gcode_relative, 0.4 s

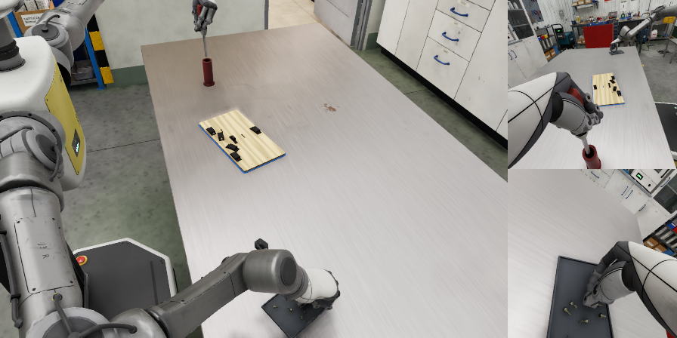R 578 -486 6, 0 4 -100, 100 -5 0, 0, tips 19 45 122, 20 57 123, 7 48 70, -11 46 62. L 548 537 245, -37 -30 -88, -50 86 -8, 0, tips 18 -48 133, 27 -53 135, 6 -48 131, -12 -47 59. Base. Camera 327 -848 794, 22 70 -67, 95 -30 0

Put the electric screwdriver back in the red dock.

T2 G91 G1 X-0.4 Y-0.6 Z-15.4 A-0.7 B0.9 C1.1 S0.1
